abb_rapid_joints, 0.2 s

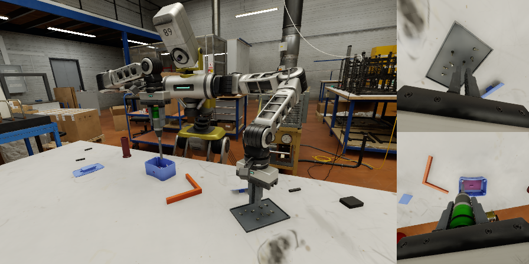R joints 97 9 -81 96 -82 100 -93, 376 31 246, 0 0 -100, 1 -100 0, 35. L joints 101 66 -128 90 -85 63 -4, 431 418 39, -1 0 -100, -41 -91 0, 9. Torso joints 371. Base. Camera 934 492 406, -86 -44 -28, -44 90 -5
T_ROB_R: MoveAbsJ [97.0,9.3,-80.8,95.8,-82.0,99.8,-92.8], vmax, fine, tool0;
T_ROB_R: g_MoveTo 34.6;
T_ROB_L: MoveAbsJ [101.0,66.3,-127.6,89.6,-84.9,62.8,-3.7], vmax, fine, tool0;
T_ROB_L: g_MoveTo 9.3;
Set_torso [371.4];
Set_base [0.0,0.0,0.0];

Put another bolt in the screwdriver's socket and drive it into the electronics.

T_ROB_R: MoveAbsJ [97.5,9.2,-80.5,95.5,-81.6,100.0,-92.9], vmax, fine, tool0;
T_ROB_R: g_MoveTo 24.6;
T_ROB_L: MoveAbsJ [100.3,66.1,-127.6,89.3,-85.2,62.0,-3.6], vmax, fine, tool0;
T_ROB_L: g_MoveTo 9.7;
Set_torso [369.3];
Set_base [0.1,0.0,0.0];
